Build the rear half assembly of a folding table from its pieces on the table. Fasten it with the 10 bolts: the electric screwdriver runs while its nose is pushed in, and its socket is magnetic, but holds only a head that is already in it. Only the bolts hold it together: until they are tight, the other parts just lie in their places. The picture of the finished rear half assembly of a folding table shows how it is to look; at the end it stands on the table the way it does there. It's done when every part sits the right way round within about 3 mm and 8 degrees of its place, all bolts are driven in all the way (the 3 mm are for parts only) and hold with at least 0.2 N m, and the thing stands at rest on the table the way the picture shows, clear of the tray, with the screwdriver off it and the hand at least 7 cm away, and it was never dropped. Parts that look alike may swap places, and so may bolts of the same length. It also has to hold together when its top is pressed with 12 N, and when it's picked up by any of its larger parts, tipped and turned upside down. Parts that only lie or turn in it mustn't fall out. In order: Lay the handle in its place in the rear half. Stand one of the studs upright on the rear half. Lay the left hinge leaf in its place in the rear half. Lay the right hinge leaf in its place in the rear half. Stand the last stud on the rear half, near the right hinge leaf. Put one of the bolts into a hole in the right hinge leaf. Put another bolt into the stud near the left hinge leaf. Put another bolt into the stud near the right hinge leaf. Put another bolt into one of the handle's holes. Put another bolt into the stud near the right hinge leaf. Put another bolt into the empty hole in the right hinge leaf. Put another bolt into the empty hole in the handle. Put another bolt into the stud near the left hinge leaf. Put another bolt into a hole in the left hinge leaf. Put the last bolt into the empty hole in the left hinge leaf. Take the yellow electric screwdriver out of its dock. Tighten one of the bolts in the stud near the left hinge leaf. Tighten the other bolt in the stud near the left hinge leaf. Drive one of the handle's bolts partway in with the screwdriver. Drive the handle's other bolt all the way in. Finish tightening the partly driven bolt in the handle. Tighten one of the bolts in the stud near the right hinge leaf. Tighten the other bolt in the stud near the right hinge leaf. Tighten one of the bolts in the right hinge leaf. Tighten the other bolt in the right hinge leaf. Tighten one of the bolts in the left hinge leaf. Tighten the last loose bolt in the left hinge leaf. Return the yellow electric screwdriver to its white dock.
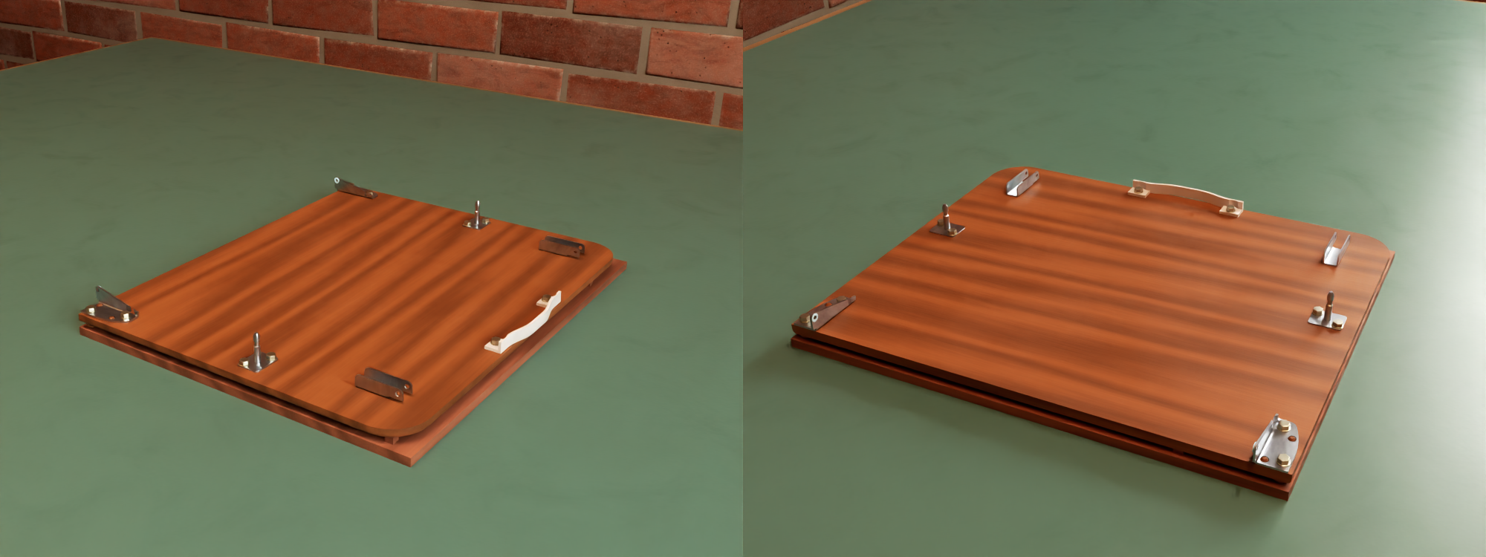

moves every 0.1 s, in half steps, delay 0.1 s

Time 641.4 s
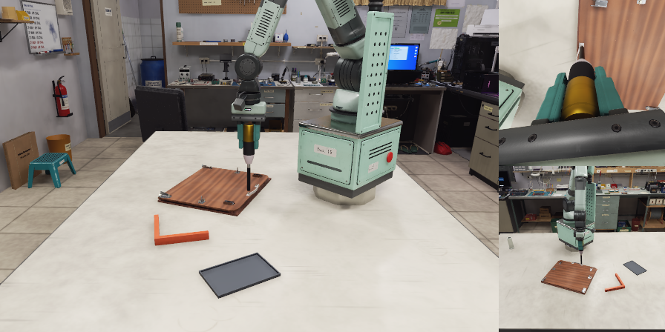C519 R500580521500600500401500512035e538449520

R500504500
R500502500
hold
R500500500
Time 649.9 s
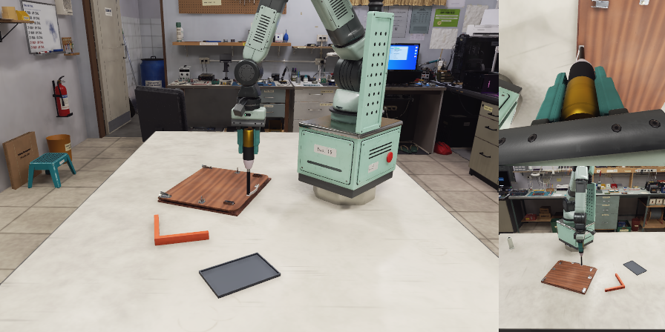C519 R500584521500600499401500511035e534451519

R500498500500492500500
R502496499500490500500
R500494500500492500500
R500488500
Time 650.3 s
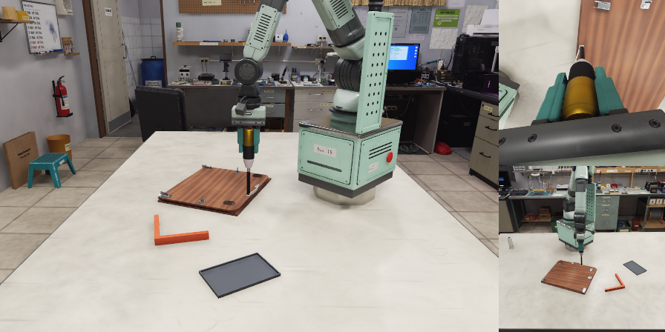C519 R500583521500600499400500506035e535451519

R501486502
hold
hold
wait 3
R500486500
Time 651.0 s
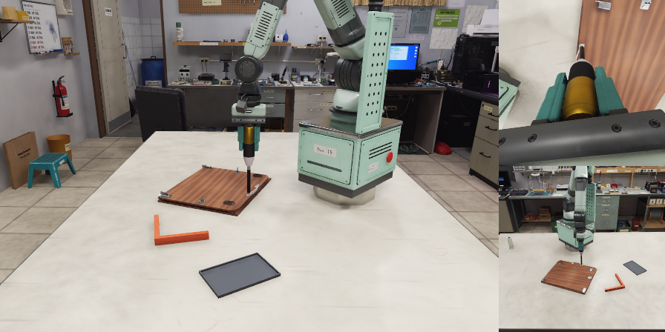C519 R500581521500600499400500505035e536450520

R500472500
R505468518
R513476541
R519488558
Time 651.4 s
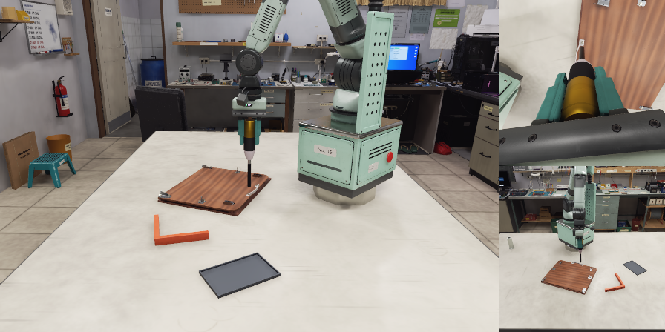C519 R501576524500600499400500505035e540447521

R521496561
R519500553502500499500
R515502544
R512504532
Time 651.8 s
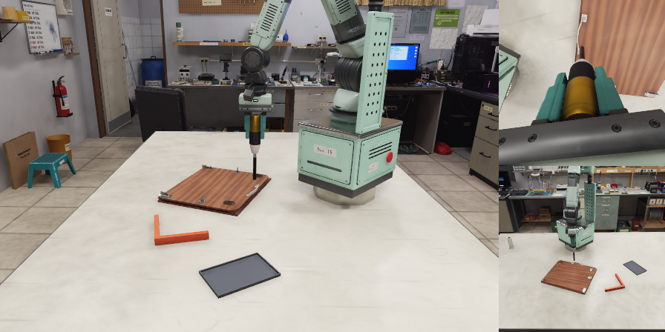C519 R505576535500600500400500505035e542445528

R509504520
R504502512
hold
hold
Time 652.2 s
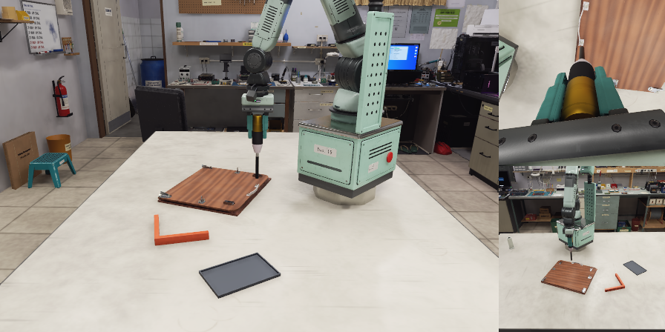C519 R507577539500600500400500504035e541445531

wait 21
R499506494
R499514489
R500516491
R500514496
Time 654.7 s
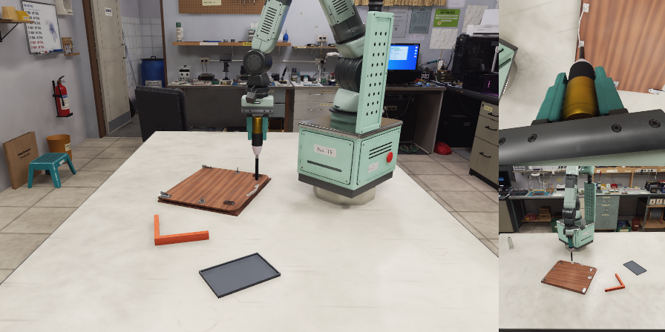C519 R506579538500600500400500505035e540446530

R499510498
R500504500
R500502500
R500502500
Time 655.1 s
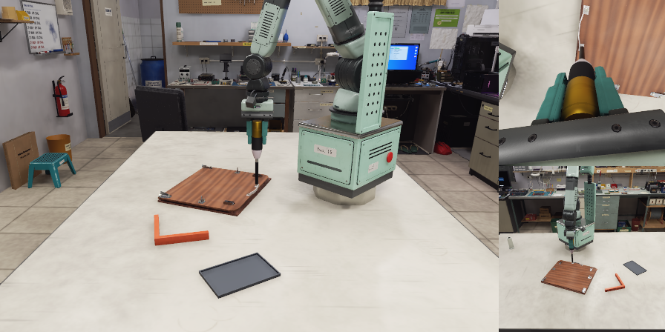C519 R506581538500600500400500505035e537447530

hold
hold
R501498502
hold
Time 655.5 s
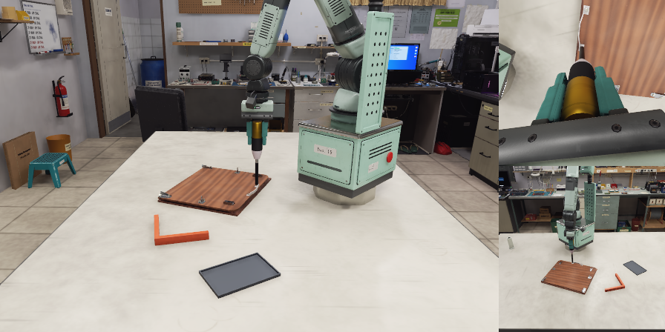C519 R506582538500600500400500505035e537447530

R502498499
R501498497
hold
R499498498
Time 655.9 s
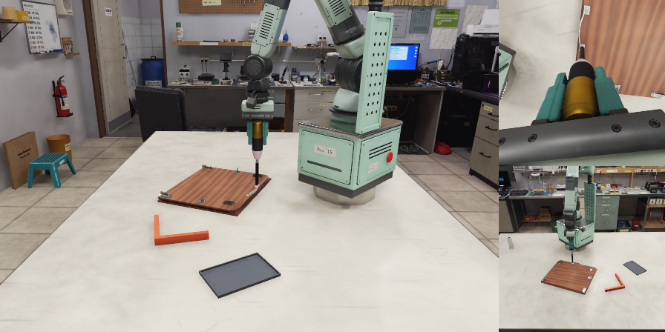C519 R507582538500600500400500505035e537447530

R497498499
hold
hold
R501500502
hold
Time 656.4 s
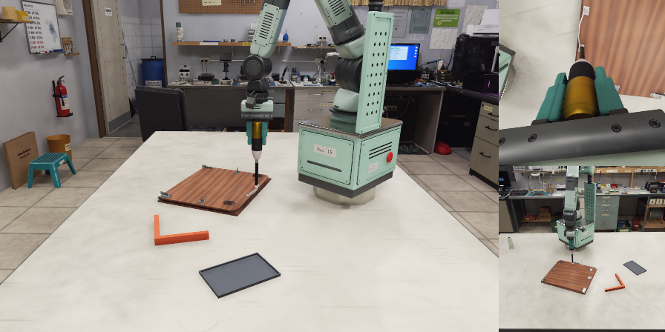C519 R506582538500600500400500505035e537447530

hold
R500500500
hold
hold
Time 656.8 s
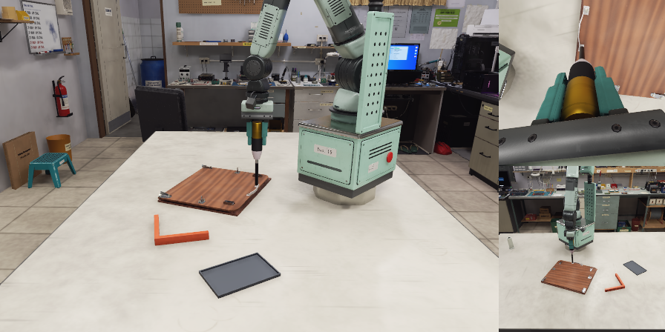C519 R506582538500600500400500505035e536448530

hold
hold
hold
hold
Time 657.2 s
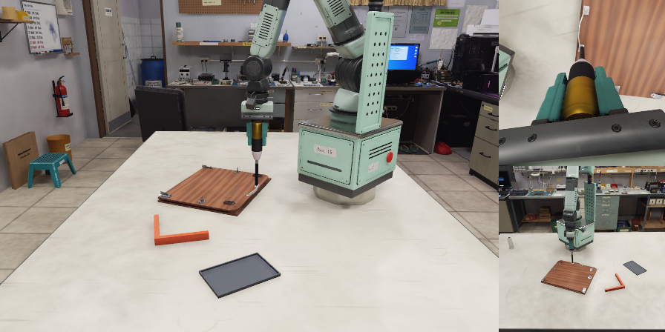C519 R506582538500600500400500505035e536448530

hold
hold
hold
hold
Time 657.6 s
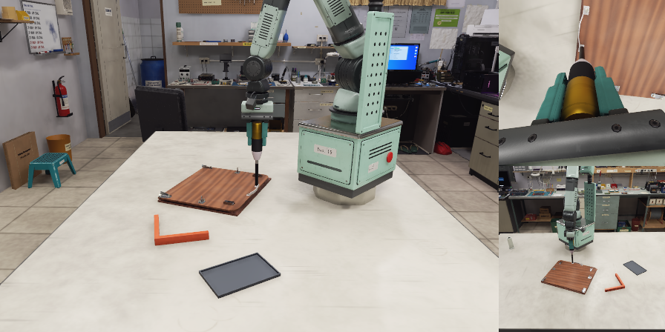C519 R506582538500600500400500505035e536448530

R500498500
R500502500
R501506502
R501508502
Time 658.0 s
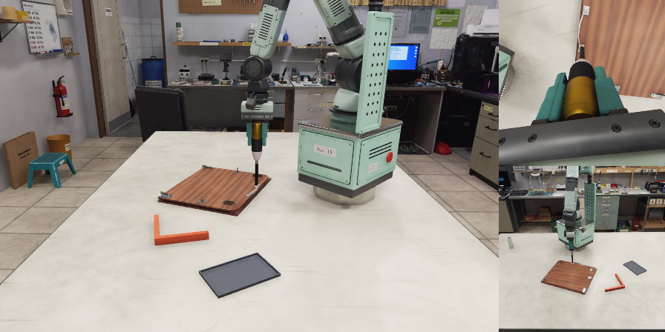C519 R506582538500600500400500505035e536448530

hold
R502504499
hold
hold
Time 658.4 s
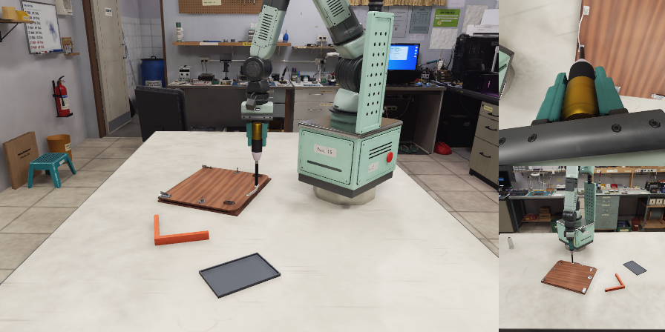C519 R506583538500600499400500505035e535448531

hold
R500506500
hold
hold
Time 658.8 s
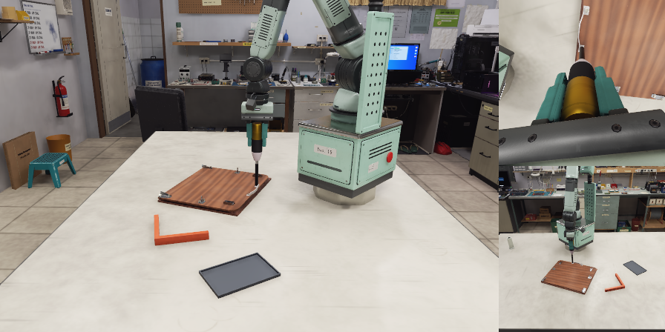C519 R506583538500600499400500505035e535448531

hold
hold
hold
hold
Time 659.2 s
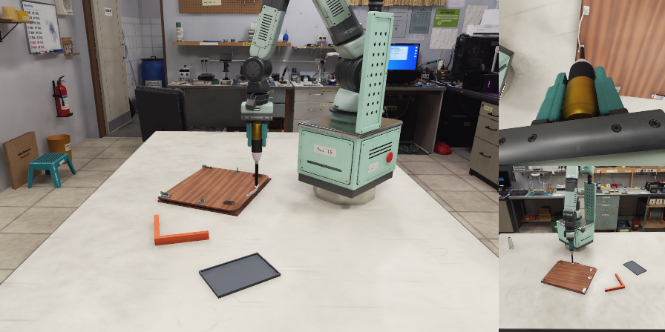C519 R506583538501600499400501505035e535448531

R502506499
hold
hold
hold
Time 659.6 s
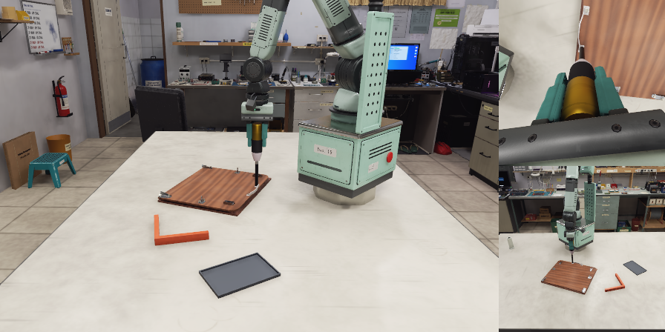C519 R506583538500600500400500505035e535448531

hold
hold
R500506500
hold
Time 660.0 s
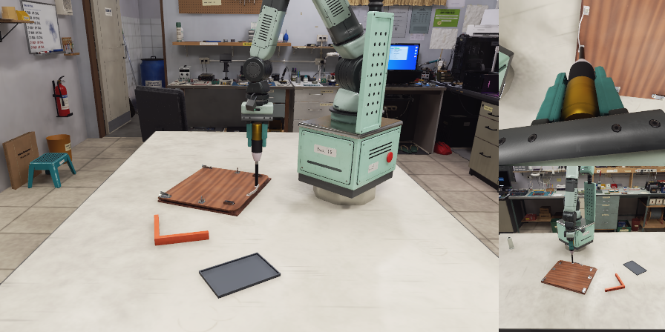C519 R506583538500600500400500505035e535448531

hold
hold
hold
hold
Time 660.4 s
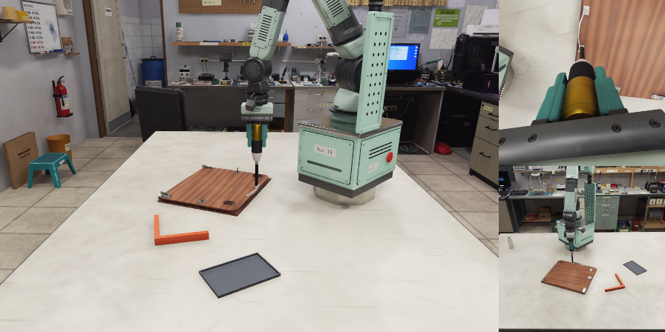C519 R506583538501600500400501505035e535449531

hold
R502506499
hold
hold
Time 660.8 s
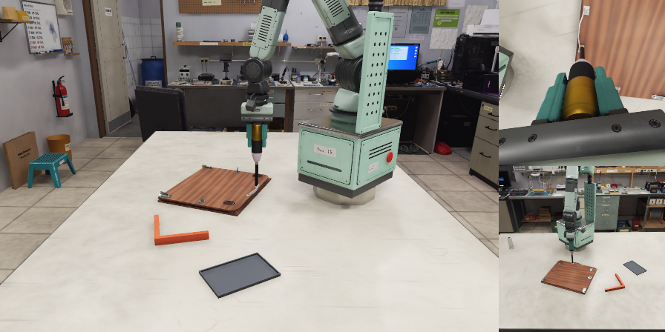C519 R506584538500600500400500505035e535449531

hold
R500506500500502500500
hold
R500504500
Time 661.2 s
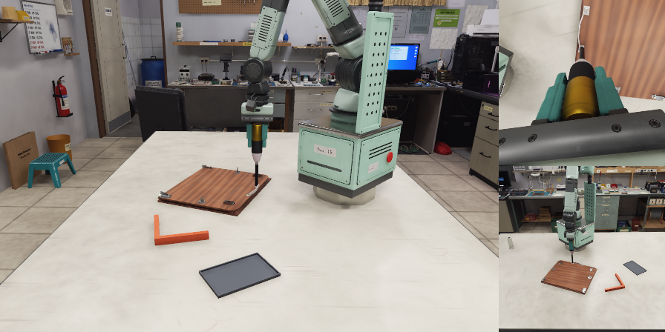C519 R506584538500600500400500504035e535449531

hold
R500506500
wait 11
R500502500501498502500
R500500500501494502500
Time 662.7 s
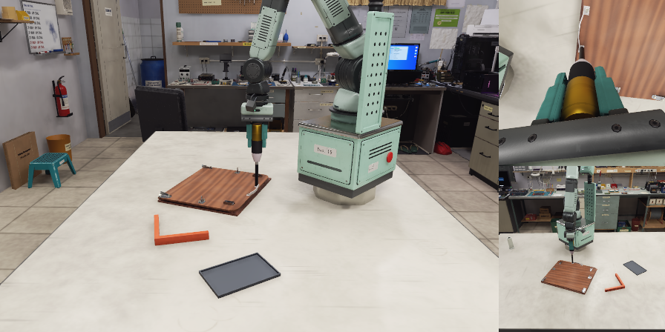C519 R506584538500600500400500504035e534449531

R500498500500492500500
R500496500500492500500
R500494500501492502500
R500488500
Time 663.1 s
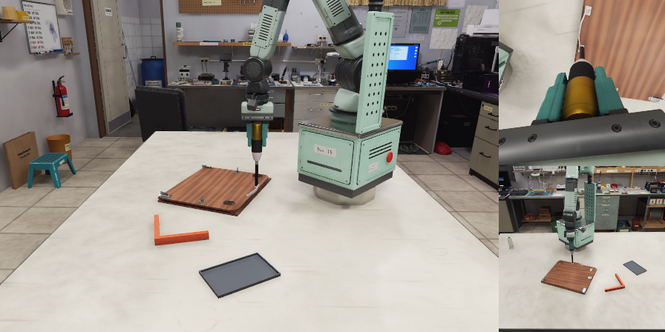C519 R506583538500600500400500499035e535448531

R500486500
R500490500
hold
hold
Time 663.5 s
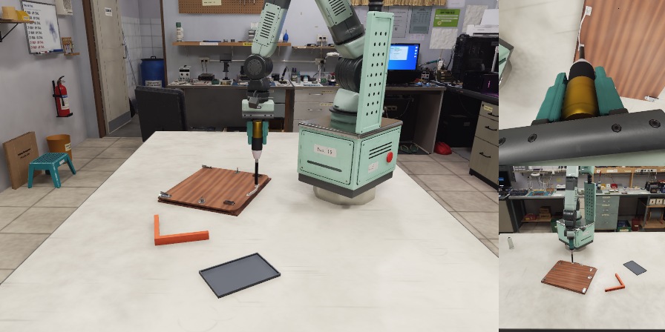C519 R506581538500600500400500497035e537447531

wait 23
R500494500
R499478498
R491462496
R459466479
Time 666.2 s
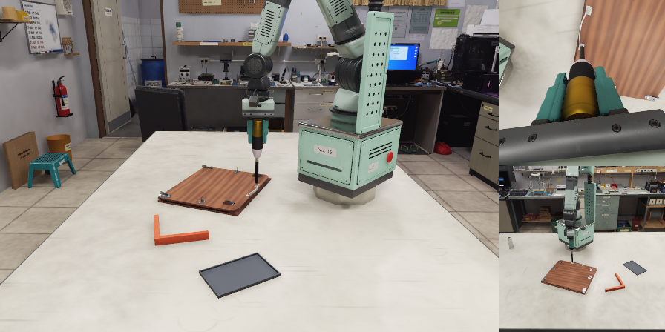C519 R507579538500600500400500498035e539446530

R427482462
R412492450
R410496446
R413498442
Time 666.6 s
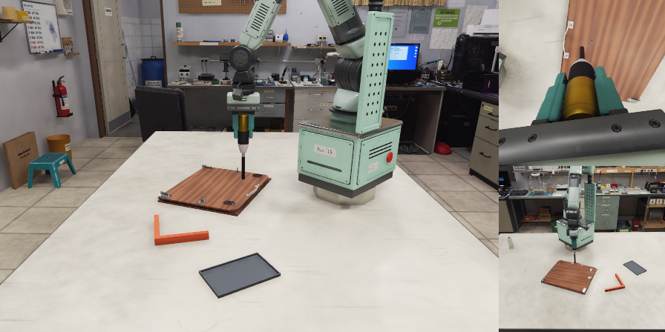C519 R493575531500600500400500498035e538448525

R411502436
R421504438498500501500
R431506439
R445506448
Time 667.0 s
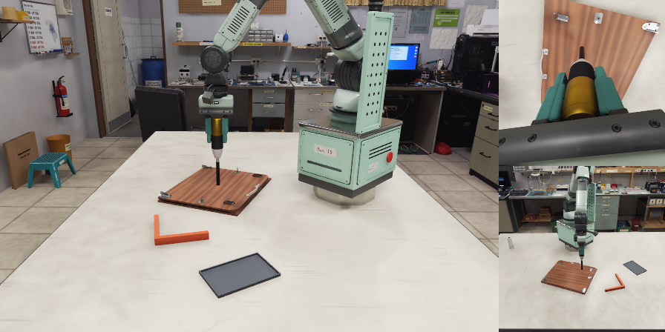C519 R477575519500600500400500497035e529455517

R459506458e480528470
R472504469
R482502480
R491500491
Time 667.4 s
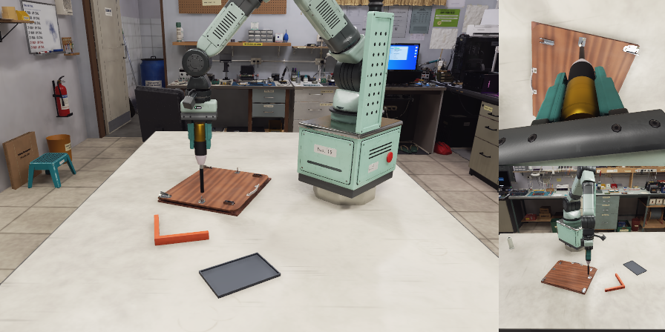C519 R466577509500600500400500498035e524461511

hold
R500498500
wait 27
R499500498
R501506493
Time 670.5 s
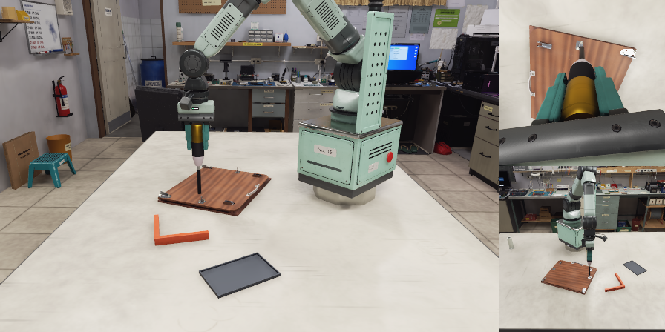C519 R464577507500600500400500498035e524462510

R502512487
R502516490
R501516497
R500512500
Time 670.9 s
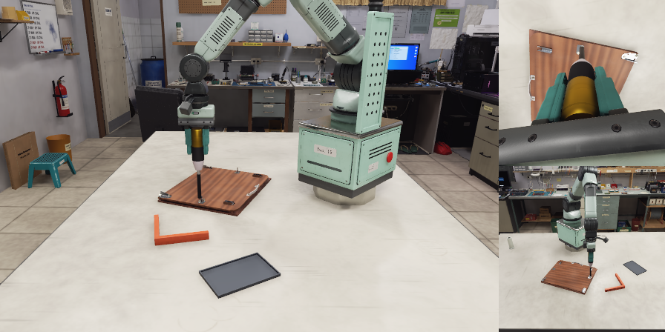C519 R464580505500600500400500498035e523464509

R500506500
R500502500
R500502500
hold
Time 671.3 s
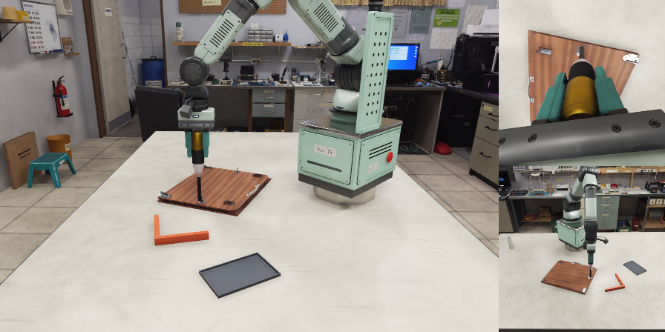C519 R464582505500600500400500498035e522465509

hold
hold
R499498498
R497498499
